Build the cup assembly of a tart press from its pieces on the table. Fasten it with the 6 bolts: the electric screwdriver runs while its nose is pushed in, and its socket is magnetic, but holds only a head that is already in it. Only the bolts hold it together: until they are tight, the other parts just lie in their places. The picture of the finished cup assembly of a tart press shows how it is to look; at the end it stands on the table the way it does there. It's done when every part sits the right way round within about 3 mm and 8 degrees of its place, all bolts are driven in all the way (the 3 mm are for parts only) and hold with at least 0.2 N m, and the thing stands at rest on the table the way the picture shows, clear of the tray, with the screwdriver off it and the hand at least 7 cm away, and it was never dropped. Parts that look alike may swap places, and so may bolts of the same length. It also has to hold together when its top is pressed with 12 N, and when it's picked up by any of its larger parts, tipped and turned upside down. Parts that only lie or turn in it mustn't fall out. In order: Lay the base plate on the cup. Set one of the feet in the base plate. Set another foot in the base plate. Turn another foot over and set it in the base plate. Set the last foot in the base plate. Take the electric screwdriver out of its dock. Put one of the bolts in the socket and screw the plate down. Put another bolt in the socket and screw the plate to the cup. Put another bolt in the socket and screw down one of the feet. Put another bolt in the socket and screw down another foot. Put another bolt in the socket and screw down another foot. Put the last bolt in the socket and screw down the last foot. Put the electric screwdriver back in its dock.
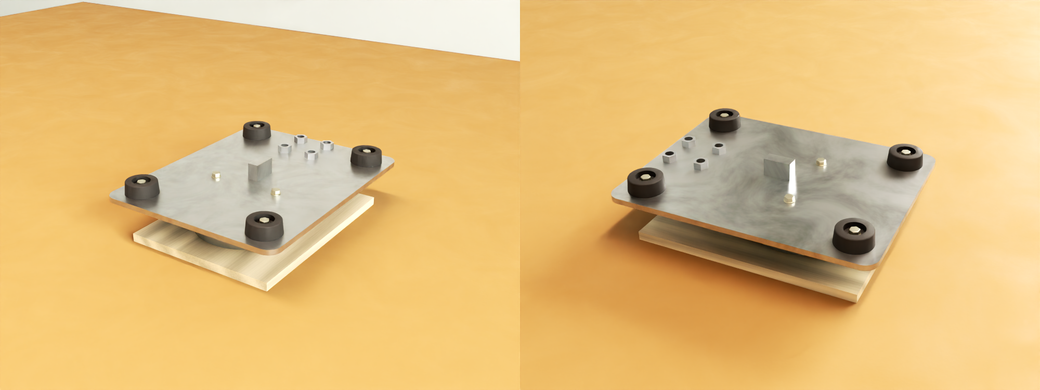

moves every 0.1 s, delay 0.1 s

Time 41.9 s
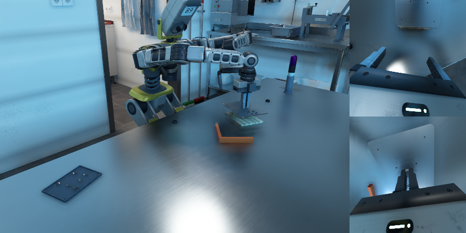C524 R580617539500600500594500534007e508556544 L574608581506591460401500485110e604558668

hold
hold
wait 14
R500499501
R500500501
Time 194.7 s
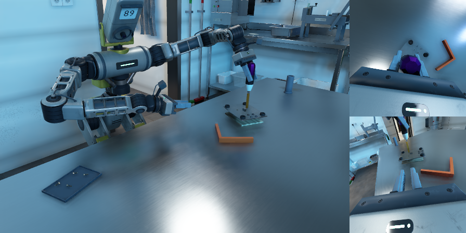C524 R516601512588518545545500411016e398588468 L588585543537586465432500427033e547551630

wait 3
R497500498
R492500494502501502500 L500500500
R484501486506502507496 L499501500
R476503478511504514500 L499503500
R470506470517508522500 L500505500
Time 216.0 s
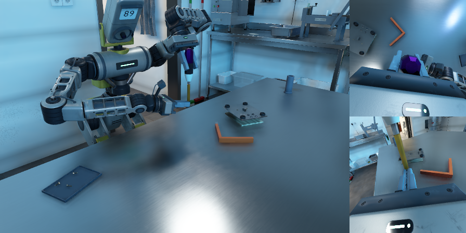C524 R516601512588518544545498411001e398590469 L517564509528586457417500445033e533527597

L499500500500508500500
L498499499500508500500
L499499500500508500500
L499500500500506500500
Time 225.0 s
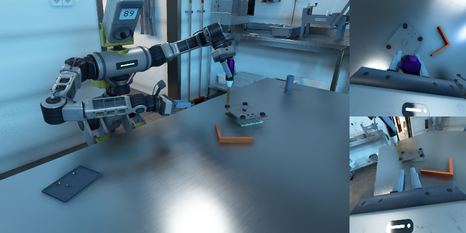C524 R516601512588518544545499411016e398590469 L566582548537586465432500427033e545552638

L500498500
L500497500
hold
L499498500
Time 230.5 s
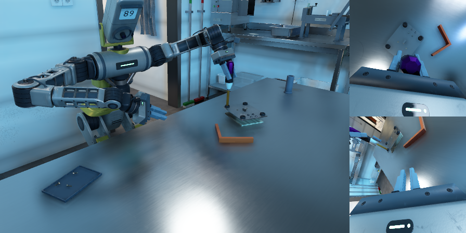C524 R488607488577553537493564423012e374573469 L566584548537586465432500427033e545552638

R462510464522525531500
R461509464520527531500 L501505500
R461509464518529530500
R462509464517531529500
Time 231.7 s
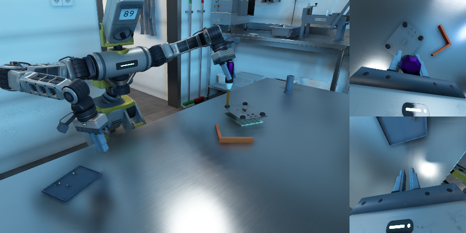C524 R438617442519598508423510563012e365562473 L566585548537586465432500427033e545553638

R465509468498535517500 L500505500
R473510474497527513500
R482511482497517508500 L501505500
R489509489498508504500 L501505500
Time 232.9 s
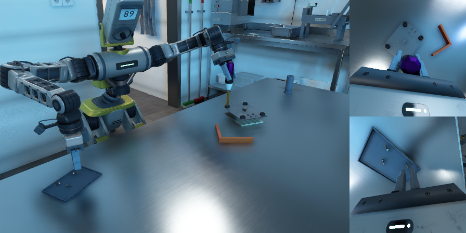C524 R425623430500600500456500590012e367561473 L566585548537586465432500427033e545553638

L501506500
hold
hold
L500506500
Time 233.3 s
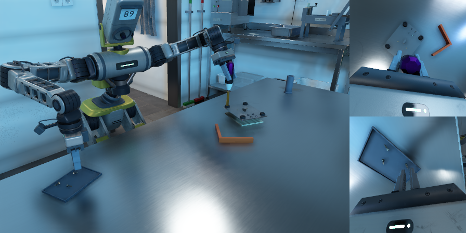C524 R425623430500600500456500590012e367561473 L566585548537586465432500427033e545553638

hold
hold
L501506500
hold
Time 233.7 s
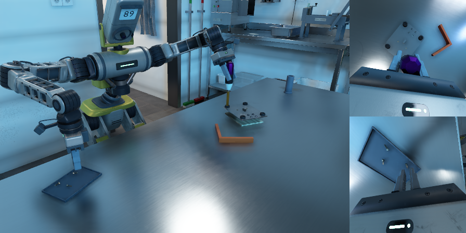C524 R425623430500600500456500590012e367561473 L566586548538586465432500427033e545553638

hold
hold
hold
hold
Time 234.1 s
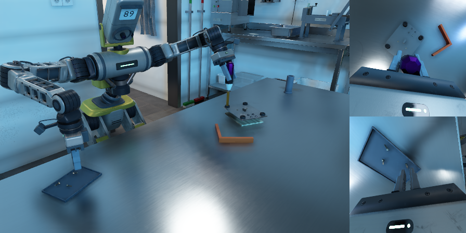C524 R425623430500600500456500590012e367561473 L566586548538586465432500427033e545553638

hold
hold
hold
hold
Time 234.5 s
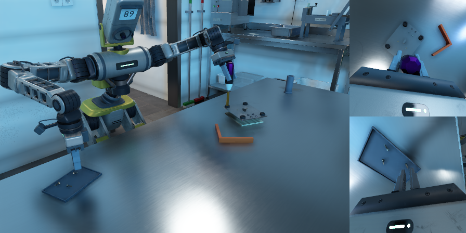C524 R425623430500600500456500590012e367561473 L566586548537586465432500427033e545553638

hold
hold
hold
hold
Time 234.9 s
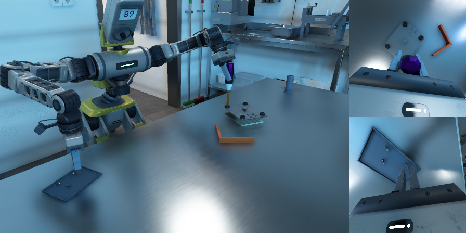C524 R425623430500600500456500590012e367561473 L566586548537586465432500427033e545553638

hold
hold
hold
hold
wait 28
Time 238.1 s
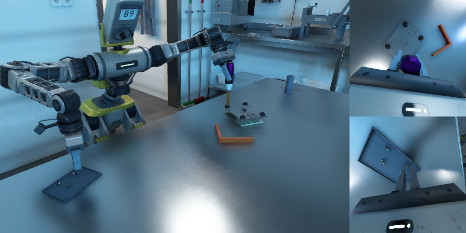C524 R425623430500600500456500590012e367561473 L566586548537586465432500427033e545553638

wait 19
R500501499 L500504500
R500504499500499500500 L501502500
R500508500 L501500500
R500510500500499500500 L500498500
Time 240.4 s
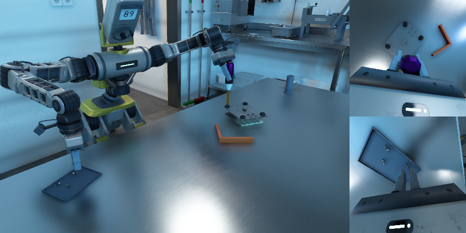C524 R425624430500600500455500589012e367561473 L566585548537586465432500427033e545553638

R499510500500499500500 L500497500
R499508500 L500497500
R500506500 L500493500
R500503500500500500497 L500487500
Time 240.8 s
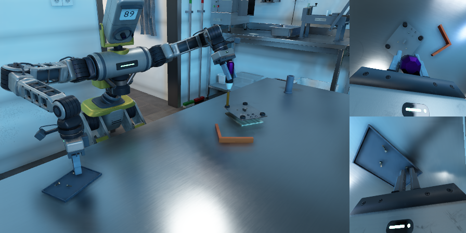C524 R424628430500600500454500589012e367562472 L566585548537586465432500427033e545553638

L500483500
L500485500
L500489500
hold
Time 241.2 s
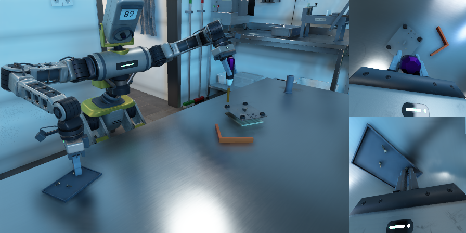C524 R424628430500600500454500589007e367562472 L566579548537586465432500427033e544551637

hold
R500501500500500500492 L500499500
hold
hold
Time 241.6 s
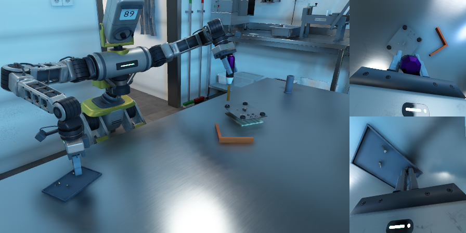C524 R425628430500600500454500589002e367562472 L566578548537586465432500427033e544551637

L499498500
hold
hold
hold
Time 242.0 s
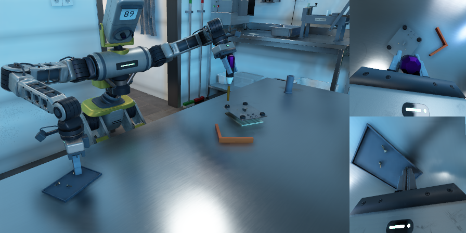C524 R425628430500600500454500589002e367562472 L566578548537586465432500427033e544551637

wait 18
R500499500 L498498499
R500495501 L495495496
R504490504500497499500 L489490491e499489492
R510486509501492496500 L481486485500502500500
R517485515502485493500 L474484479500503500500
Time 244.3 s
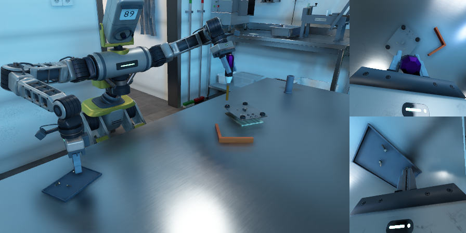C524 R426625431501600500451501587002e367561473 L563575545537586465431500427033e544547633

R525485522502476489500 L468483474500503500500
R532486529502469486500 L464482471500504500500
R537489534501464483500 L462482470500505500500e492476469
R539492536500461481500 L461482469500504500500
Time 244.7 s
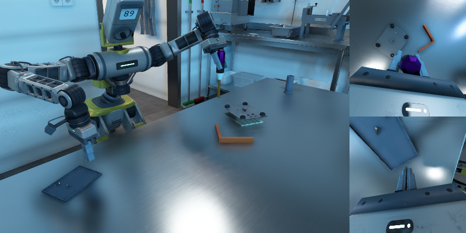C524 R437619441517598506423509563002e365562473 L549569534535586463427500431033e542538621

R540493537498461479500 L461482468500504499500
R540492537495462477500e500503500 L461483468500505500500
R540491537493463476500 L461484469499505500500
R540490537491464475500 L463486471499504500500e483483469
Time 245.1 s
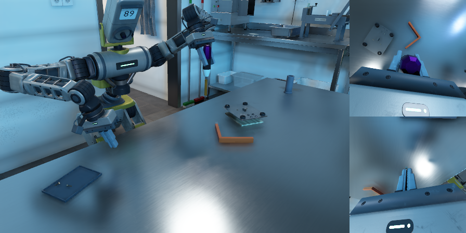C524 R454616457540590518408538512002e365564473 L532562520533586462423500436033e537531606

R540490537488465474500 L467489474499503500500
R540491537486467473500 L474494480500503500500
R540491537485469472500 L482499486
R540490536483470471500 L490501491500502500500
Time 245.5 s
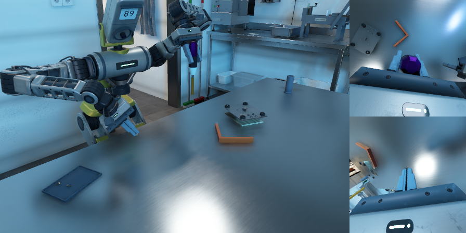C524 R471612473559575528436565461002e368567471 L520558510531586460420500439033e531526596

R540490536480472470500 L495503496
R540490537479475469500 L499503499
R539490537478477469500
R539489536476479468500
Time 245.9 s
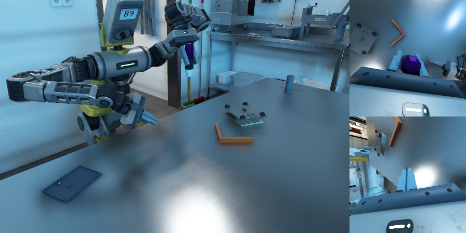C524 R488608489575555536489565425002e375573469 L518559508531586459420500440033e531526595

R539489535475482467500 L500499501
R538489535475484468500
R536490533477487470500
R532492528480490475500
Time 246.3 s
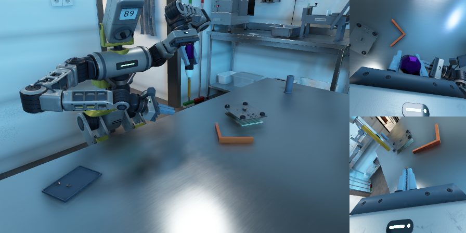C524 R504603504585532542534528410002e388584468 L518559508531586459420500440033e531526595

R526494522485494481500
R520496515490497487500
R513500509495498493500
R508501504
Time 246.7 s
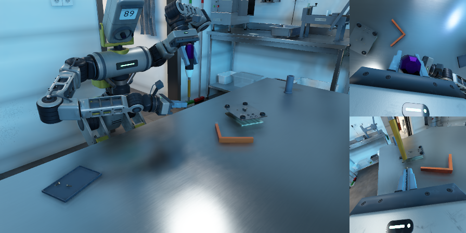C524 R514601512588518544545500411002e397591469 L518559508531586459420500440033e531526595

hold
hold
hold
hold
hold
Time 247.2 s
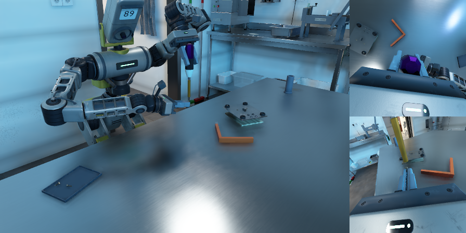C524 R515601513588518545545500411002e398591469 L518559508531586459420500440033e531526595

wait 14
L500500500
L499502501
L499504502
L499506502
L499506502
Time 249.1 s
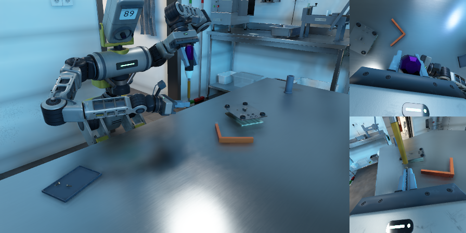C524 R515601513588518545545500411002e398591469 L518561509531586459420500440033e532527595

R500499500 L499506501
L500504501
L500503501500501500500
L499501500500503500500
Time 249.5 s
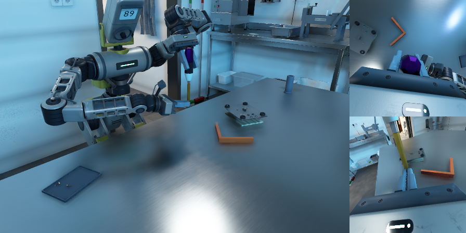C524 R515601513588518545546500411002e398591469 L517564509530586459419500441033e533528596

L498501500500507500500
L498501500500509500500
L499500500500510500500
L499500500500509500500
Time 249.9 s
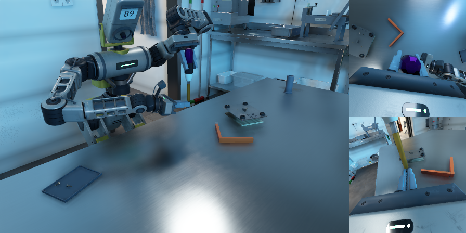C524 R515601513588518545546500411002e398591469 L517564509526586455413501451033e534530597

L499501500500509500500
L499501500500509500500
L499500500501509500500
L499499500500508500500e503502504
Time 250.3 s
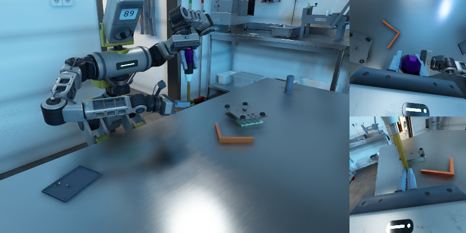C524 R516601513588518545545500411001e398591469 L517564509520586452407500463033e537532599

L499499500500508500500
L499499500500509500500
L499500500501509500500
L499500500500507500500
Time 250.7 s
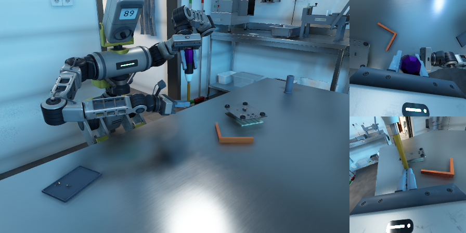C524 R516601513588518545545500411001e398591469 L516564509513586450403500475033e538534600

L499500500500505500500
hold
L499500500
hold
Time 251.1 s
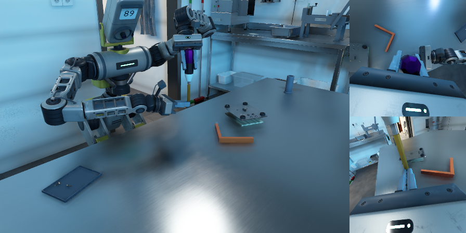C524 R516601513588518545546500411001e398591469 L516564509511586450402500479033e539535600

hold
L500500500
hold
hold
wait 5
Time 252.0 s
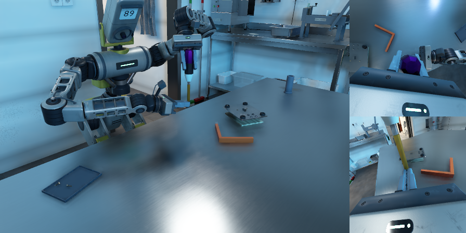C524 R515601512588518545546500411001e398591469 L516564509511586450402500479033e539535600

hold
R500500500500500500515
hold
hold
hold
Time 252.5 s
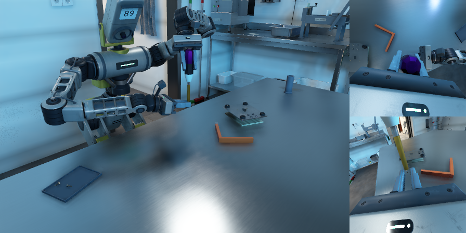C524 R516601512588518545546500411016e398591469 L516564509511586450402500479033e539535600

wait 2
L500498501
L500495501
L503492502
L508489505
L517490510500499500500
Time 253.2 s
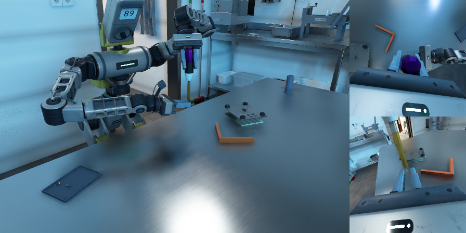C524 R515601512588518545546500411016e398591469 L517563509511586450402500479033e539534601

L525492516500497500500
L533497521501495500500e507505523
L540503526501492500500
L544508528501490500500
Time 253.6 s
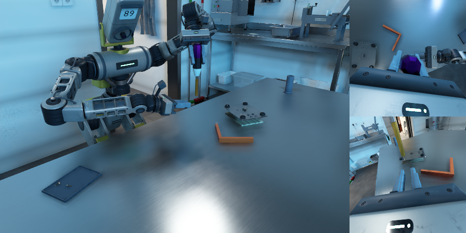C524 R515601512588518545546500411016e398591469 L529560516513586451403500474033e542537610

L545510529501489501500
L545510530501488501500e505512528
L544510531501487500500
L544509530501488499500
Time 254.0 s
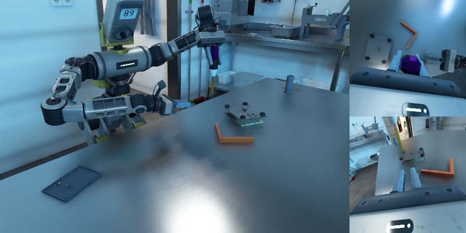C524 R516601512588518545546500411016e398591469 L548565529520587455409500458033e545543623

L544510529500488500500
L544511530500488500500
L544510531500487500500
L543510530500488499500e499510520
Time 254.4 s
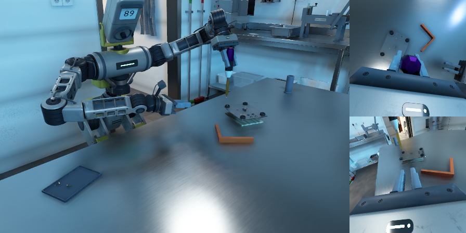C524 R516601513588518545546500411016e398591469 L567570542528587460418500443033e545550632

L541511528499488499500
L537511526499489499500
L530513521500492500500
L521512515500494500500
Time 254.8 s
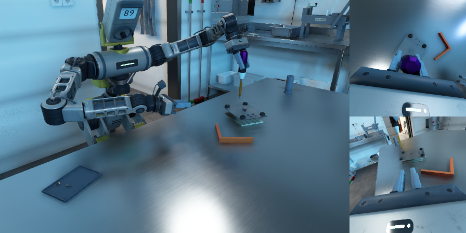C524 R516601513588518545546500411016e398591469 L584575554536586464429500430033e545554639

L512510508
L505507504500498499500
L501504501
L500501500
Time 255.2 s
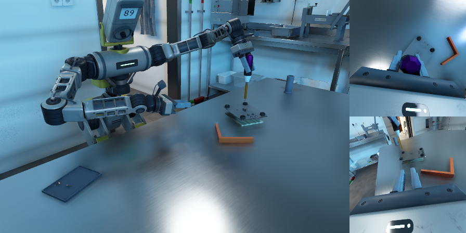C524 R516601512588518545546500411016e398591469 L588579557538586466432500427033e545556640

hold
L499499500
hold
hold
hold
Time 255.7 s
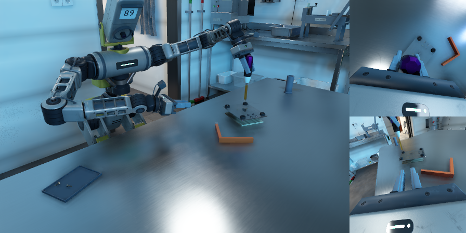C524 R516601512588518545546500411016e398591469 L588580557538586466432501427033e545556640

hold
hold
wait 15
L500500500
L500501499
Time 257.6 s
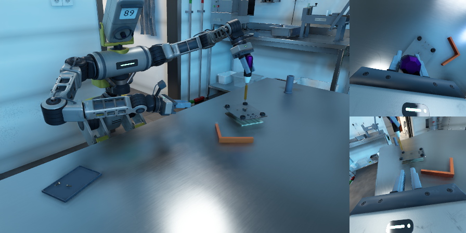C524 R516601512588518545546500411016e398591469 L588580557538586466432501427033e545556640

L500502499
L500502499
L501502499
L500503499
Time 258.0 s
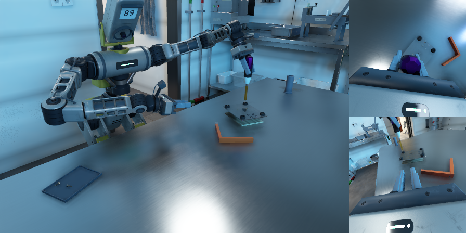C524 R516601512588518545546500411016e398591469 L589581556538586466432501427033e545556640

L500503500
L499502500
L499502500
hold
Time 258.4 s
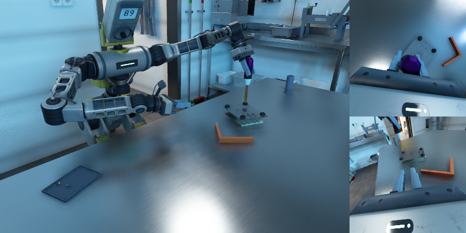C524 R516601513588518545546500411016e398591469 L589582556538586466432501427033e545557640

hold
L500499500
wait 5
L500499501
hold
L501500500
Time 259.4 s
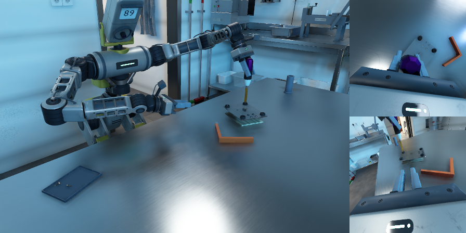C524 R516601512588518545546500411016e398591469 L589583556538586466432501427033e545557640

L500501500
L500501500
L501500500
hold
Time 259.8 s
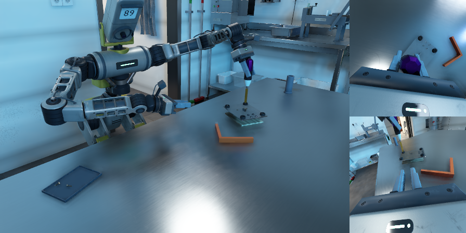C524 R516601513588518545546500411016e398591469 L589584556538586466432501427033e545557640

L500499501
L499499501
L498499501
L498499500
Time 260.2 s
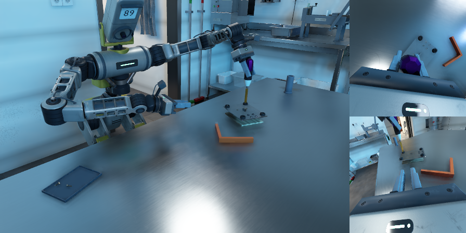C524 R516601513588518545546500411016e398591469 L589584556538586466432500427033e545557640

L499499499
hold
L500500499
hold
